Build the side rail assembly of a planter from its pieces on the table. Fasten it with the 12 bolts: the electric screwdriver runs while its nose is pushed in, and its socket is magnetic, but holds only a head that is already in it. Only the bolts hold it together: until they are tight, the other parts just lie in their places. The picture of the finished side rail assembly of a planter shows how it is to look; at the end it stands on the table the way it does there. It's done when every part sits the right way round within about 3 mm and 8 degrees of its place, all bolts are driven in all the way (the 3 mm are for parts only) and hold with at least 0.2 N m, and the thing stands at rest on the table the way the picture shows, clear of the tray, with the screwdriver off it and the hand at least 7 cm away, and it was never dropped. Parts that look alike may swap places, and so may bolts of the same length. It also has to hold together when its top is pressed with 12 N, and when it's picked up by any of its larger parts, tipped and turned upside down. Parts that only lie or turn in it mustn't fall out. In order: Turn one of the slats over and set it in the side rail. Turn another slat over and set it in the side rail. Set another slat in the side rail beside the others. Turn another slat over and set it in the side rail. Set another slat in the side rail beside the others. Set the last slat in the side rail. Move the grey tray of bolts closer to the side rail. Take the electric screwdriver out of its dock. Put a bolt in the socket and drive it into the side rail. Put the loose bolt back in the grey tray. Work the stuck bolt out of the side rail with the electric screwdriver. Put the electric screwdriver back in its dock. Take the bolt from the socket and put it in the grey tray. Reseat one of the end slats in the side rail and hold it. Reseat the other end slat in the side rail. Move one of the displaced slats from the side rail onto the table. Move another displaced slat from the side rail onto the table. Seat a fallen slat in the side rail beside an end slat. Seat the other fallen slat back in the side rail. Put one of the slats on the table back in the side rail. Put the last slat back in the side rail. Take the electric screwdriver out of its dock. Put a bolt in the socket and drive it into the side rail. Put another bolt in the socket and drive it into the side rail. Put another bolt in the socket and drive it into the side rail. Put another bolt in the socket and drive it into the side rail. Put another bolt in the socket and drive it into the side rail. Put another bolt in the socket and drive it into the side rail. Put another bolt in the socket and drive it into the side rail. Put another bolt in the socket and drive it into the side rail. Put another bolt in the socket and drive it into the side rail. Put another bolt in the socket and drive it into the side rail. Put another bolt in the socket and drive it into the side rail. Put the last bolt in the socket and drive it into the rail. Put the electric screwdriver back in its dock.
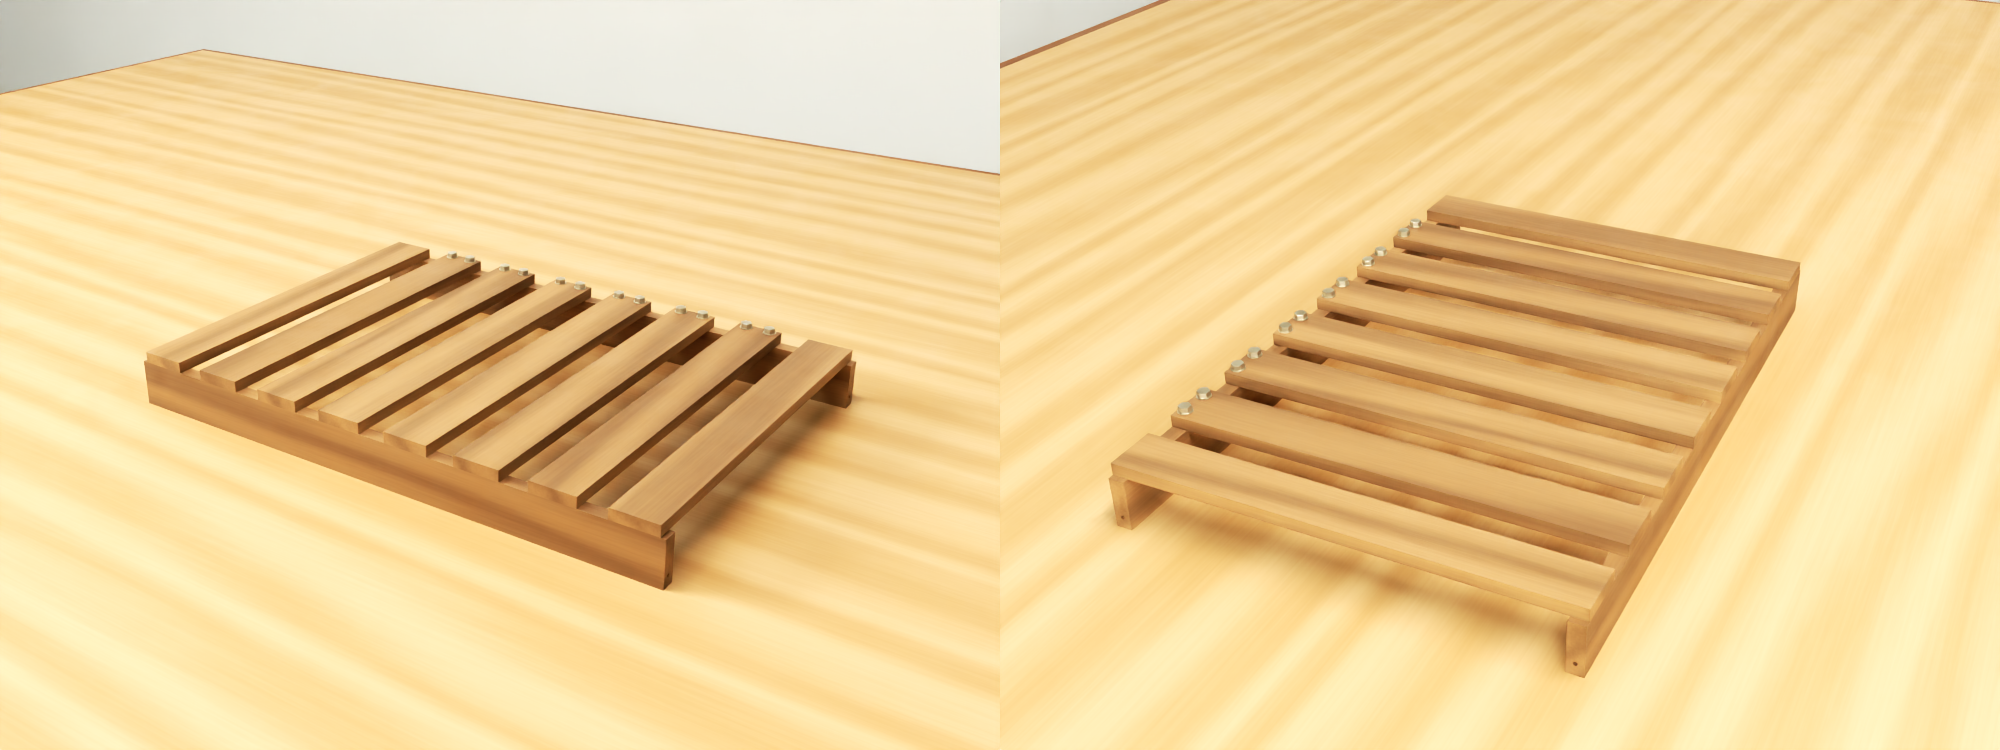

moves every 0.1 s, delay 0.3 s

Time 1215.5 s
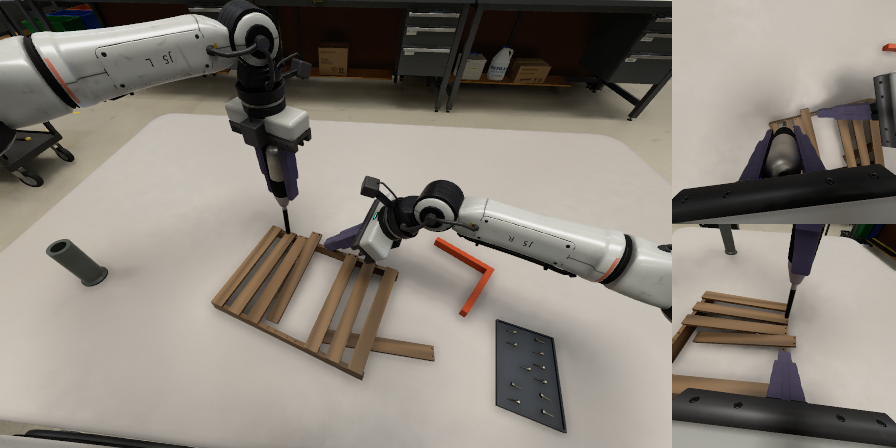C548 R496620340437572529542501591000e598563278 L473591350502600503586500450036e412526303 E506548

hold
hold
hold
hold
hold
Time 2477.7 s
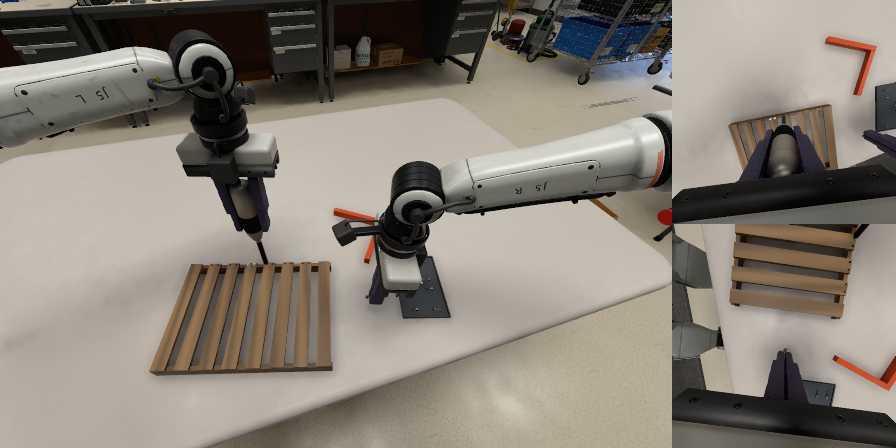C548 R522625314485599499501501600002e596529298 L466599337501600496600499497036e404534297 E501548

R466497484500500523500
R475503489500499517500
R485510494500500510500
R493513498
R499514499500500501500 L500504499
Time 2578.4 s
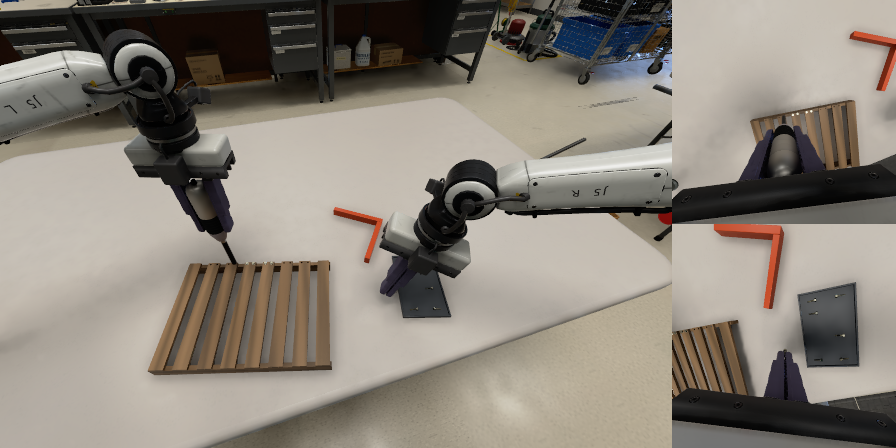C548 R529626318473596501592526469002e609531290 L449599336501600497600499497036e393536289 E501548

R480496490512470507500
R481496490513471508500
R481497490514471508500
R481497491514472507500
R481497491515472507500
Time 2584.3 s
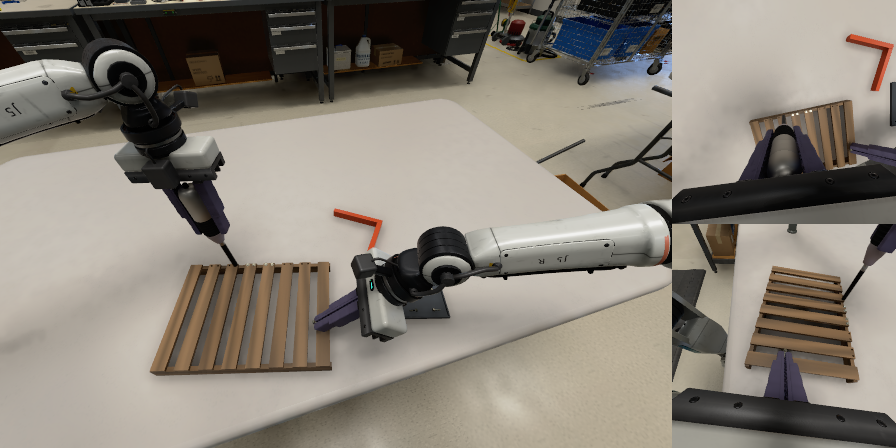C547 R491623302436577498497501600002e601541290 L441594334509600498600491498036e383531283 E501548

hold
hold
hold
hold
hold
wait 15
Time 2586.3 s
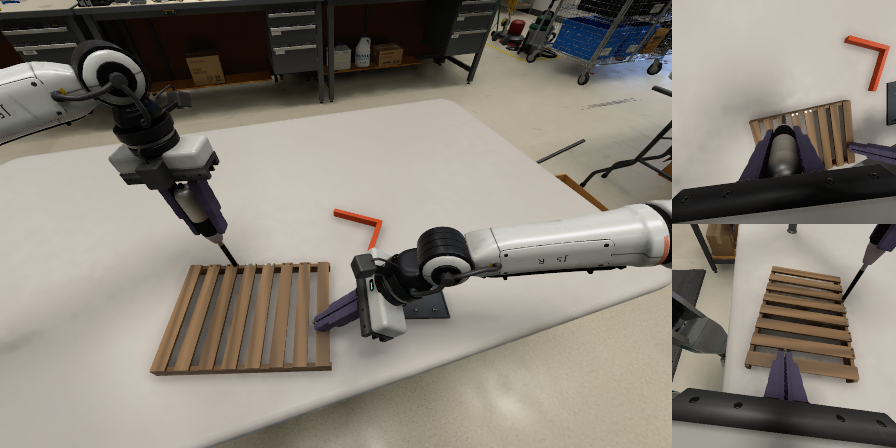C547 R491623302436577498497501600002e601542290 L440594334511599498599489498036e382531282 E501548

hold
hold
hold
hold
hold
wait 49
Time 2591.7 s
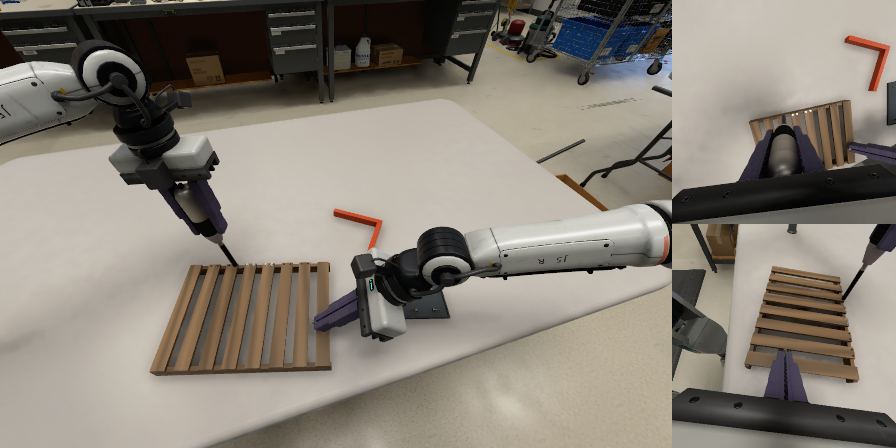C547 R491623302436577498497501600002e601542290 L440594334511599498599489498036e382531282 E501548

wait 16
L497500500499500496500
L493501500499500493500
L488502500499501488500
L484503501499501484500
R501510500 L484502501499500484500
L487500501499500487500
R501509500 L493496501499500492500
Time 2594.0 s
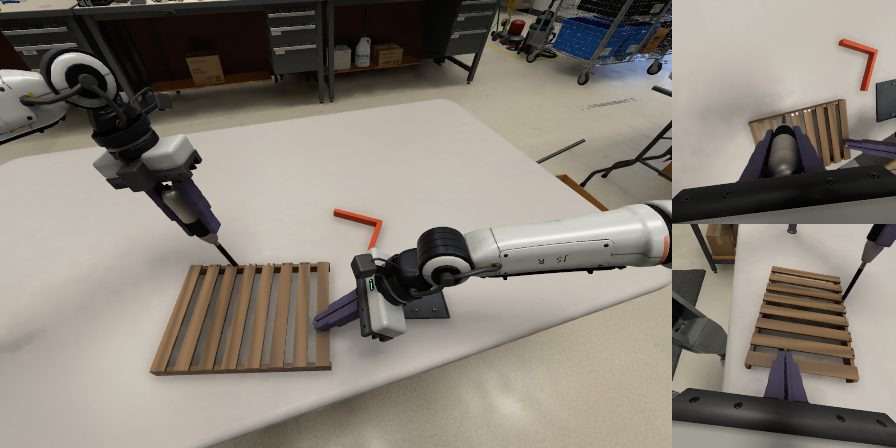C547 R491623302436577498497501600002e601542290 L436595334524597498597476497036e377533277 E501548

R502507500 L499493501
R502505500 L506488502500500499500
R502502500 L514483504500500498500
R501499500 L525481506500499496500
R501496500e498493503 L535481508501499493500
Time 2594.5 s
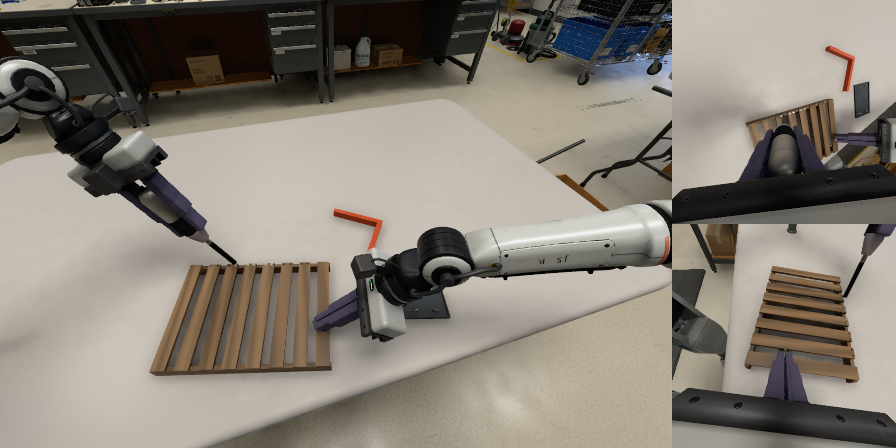C547 R491623302436577498497501600002e601541290 L432593334541591496591459498036e372536269 E501548

R500493501 L541482510501500492500e512500516
R499491501e500495500 L543482511500500491500
R499489507500500501500 L542483511501499492500
R500490514500501504500 L538487509501499493500
R499489526500501507500 L530487507501499494500
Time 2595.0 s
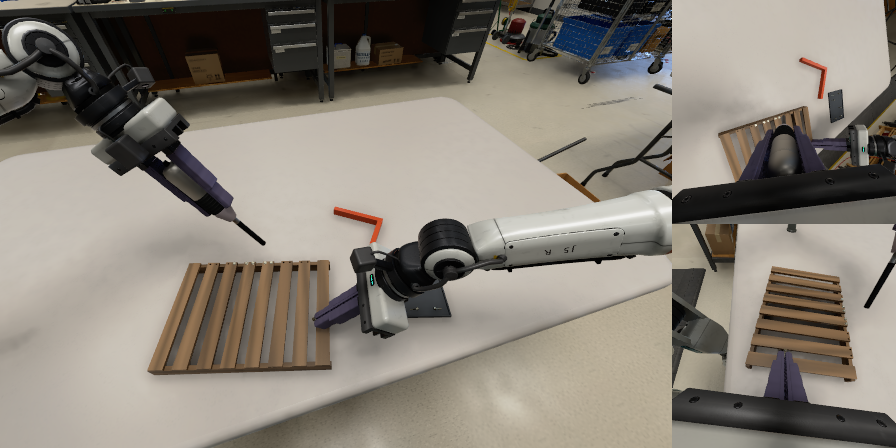C548 R498626303437578498498501600002e607543292 L453589340549587497587451497036e383540278 E501548

R498492535500501509500 L520491504500500495500
R498494541500502511500 L510496502500500497500
R499497545501502512500
R499498546501502513500
R499498545501502513500 L500499500
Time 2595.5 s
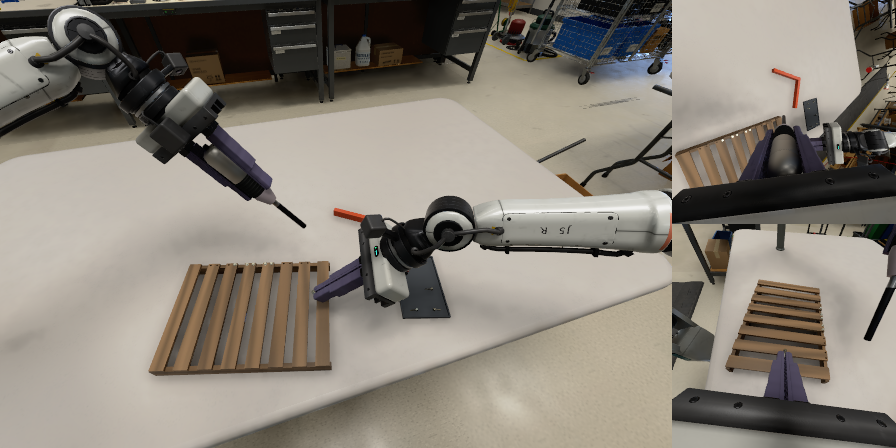C548 R497621314431572498499502600002e609547290 L471583344559581498581441498036e389541286 E501548

R498497541501502512500 L500499500
R497496537501501510500
R497494529500501508500
R496493519500501505500
R496494510
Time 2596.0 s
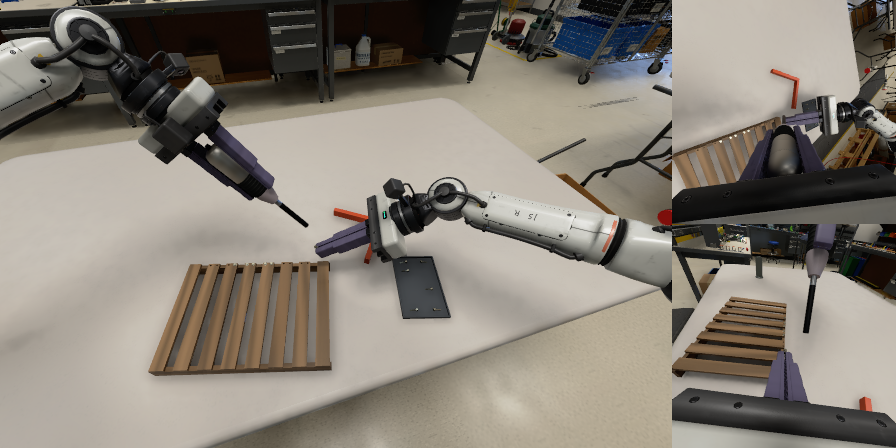C548 R496619340415552501502502600002e606564288 L472583344560580498580440498036e389541286 E501548

R496495504501501501500
R498497501
hold
hold
hold
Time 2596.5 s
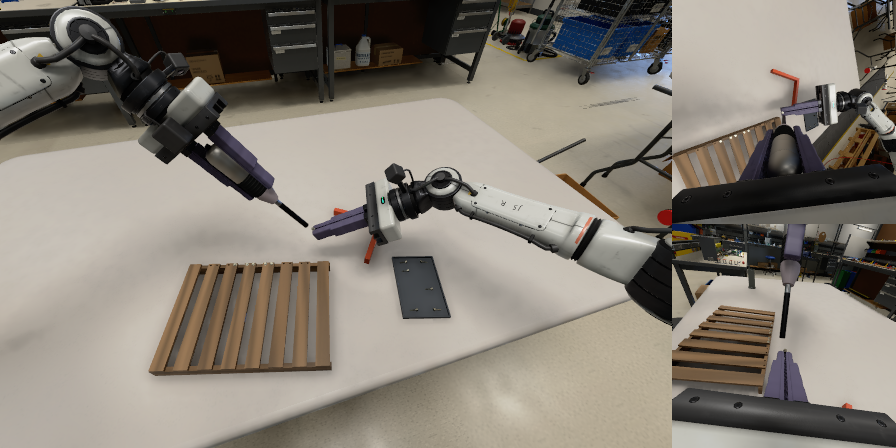C548 R493616348411546502503501600002e600568290 L472583344560580498580440498036e389541286 E501548

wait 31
R500498498
R499496496
R497494495
R496493495
R496493496
R497493499
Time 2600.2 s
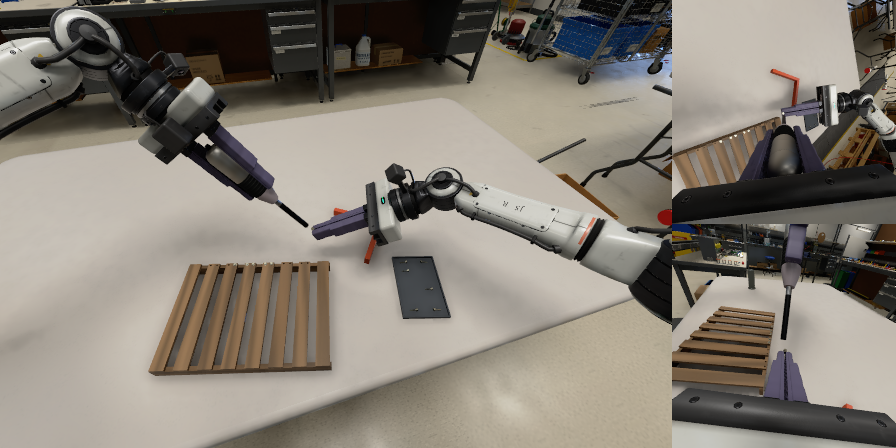C548 R493616347411546502503501600002e601568289 L472583344560580498580440498036e389541286 E501548

R498495500
R498497499
R498499499500499499500
R499499500500500498500
R499500500499500495500
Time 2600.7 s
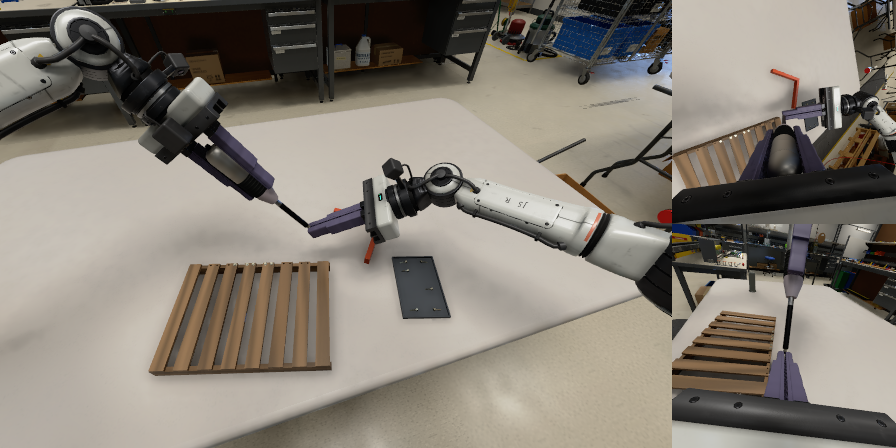C548 R492612346411546502503501600002e601566290 L472583344560580498580440498036e389541286 E501548

R500499499499500492500
R500499499500499489500
R500499500500499488500e493473512
R501498500500500487500 Le499498499
R502498500500500488500
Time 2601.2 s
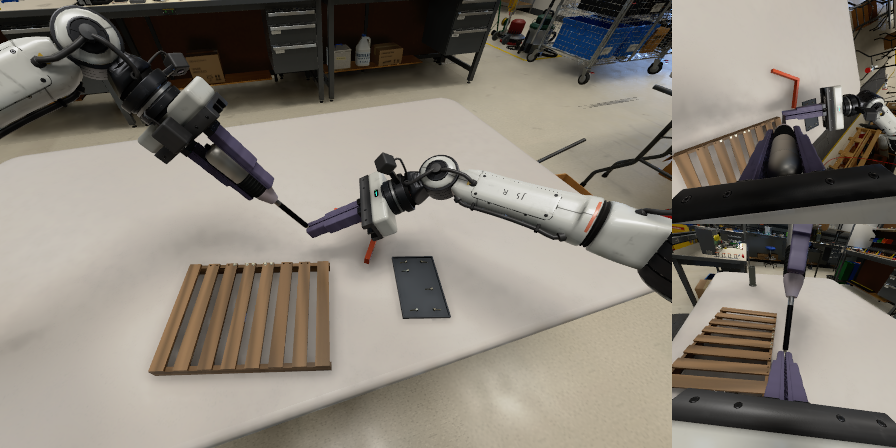C548 R491612346415553502503502600002e600561292 L472583344560580498580440498036e389541286 E501548

R502498500500500492500
hold
hold
hold
hold
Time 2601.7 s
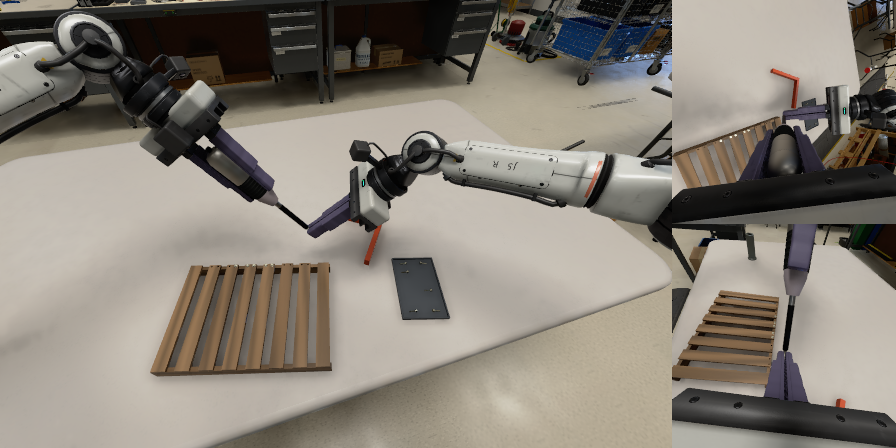C547 R486606344429571501503501600002e590542296 L466578342560580498580440498036e383536283 E501548

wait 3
L500499500504505500500
L499499500510513500500
R500500499 L499500500514519500500
L499500500516521500500
L499500501516522500500
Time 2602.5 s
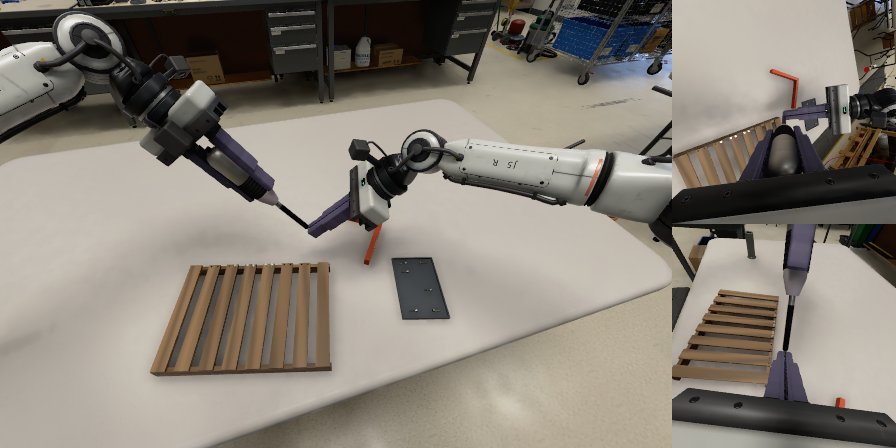C547 R486606344429571501503501600002e590542296 L466578342560580499580440494036e383536283 E501548

L498499501517523500500
L499500501518524499500
L499500500519525499500
L500500501518525500500
R499499500 L500499501517524500500
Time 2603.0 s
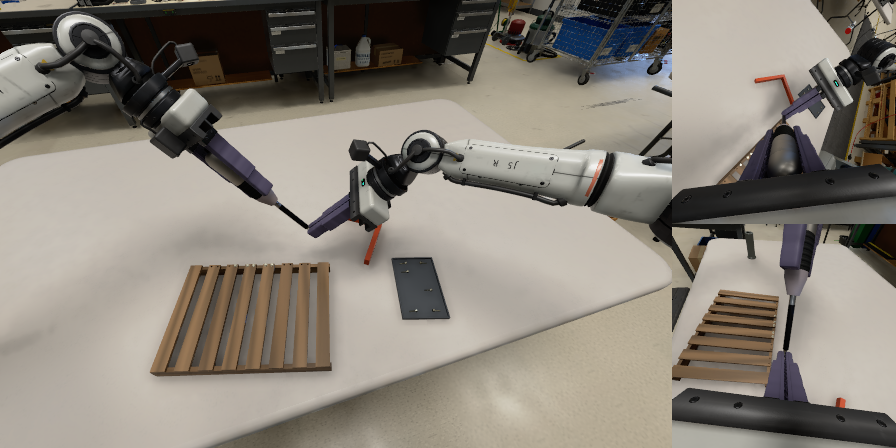C547 R486606343429571501503501600002e590542296 L465578342559580498568449447036e384538283 E501548

L500499501514519500500
L500499500509512499500
L500499499501502500500
R500498500 L500499499495493500500
L501499499494492500500
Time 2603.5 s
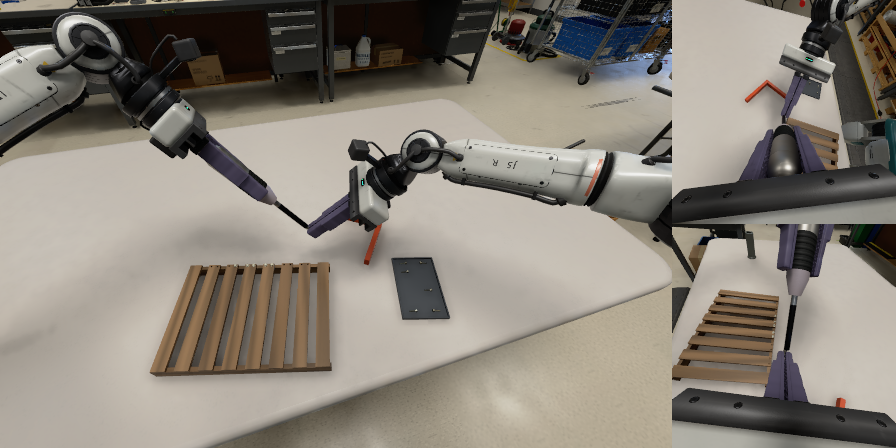C547 R486606343429571501503501600002e590542296 L465578343559581498535472411036e384540283 E501548

hold
R499499500
hold
hold
hold
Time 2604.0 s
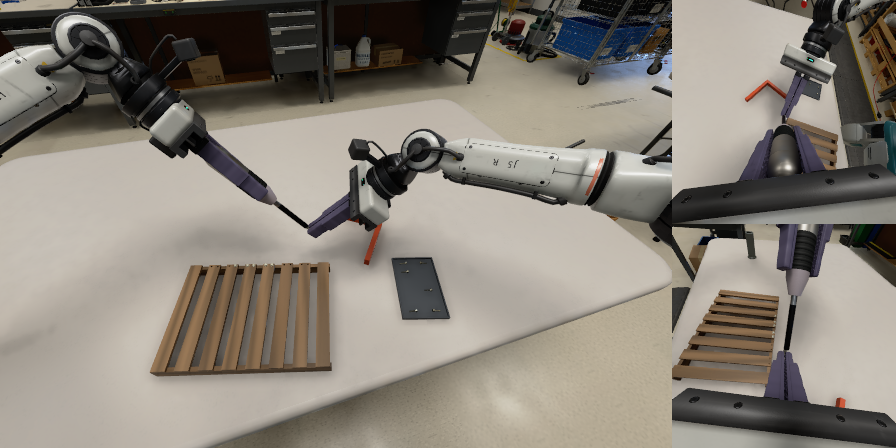C547 R486606343429571501503501600002e590542296 L465578343559581498539469413036e384540283 E501548

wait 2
R500500500
R501501500500500501500
R502502500500500503500
R503505501500500506500
R503508503500500511500 L500499500500499500500
R502508504500500516500 L499498500498496500500
R502507504500500517500 L499498500494492500500
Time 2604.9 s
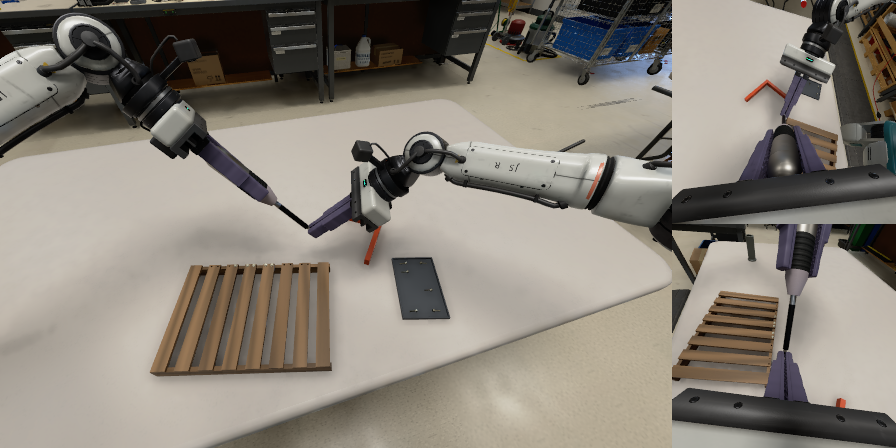C547 R487606343427568501503501600002e591543296 L465579343559581498539469413036e384540283 E501548

R502505504501500513500 L500498500490486500500
R501503503501501508500 L501499500486481500500
L500499500483477500500
R500500500500500501500 L500498500481474501500
R500500500 L500498499481473501500e498492499
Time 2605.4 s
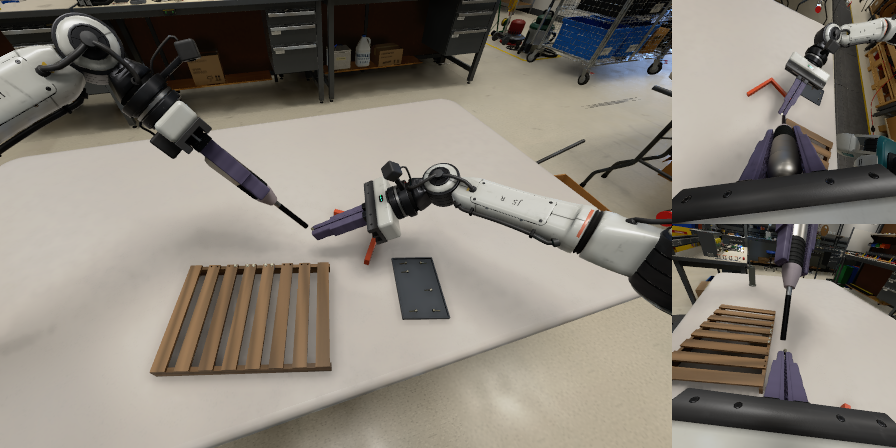C547 R487610346412548501502501600002e594559289 L465578342559580498552459425036e384539283 E501548

L501498499482474500500
L500498499483477500500
L500498499486481500500
L500499500490486500500
L500498500494492500500
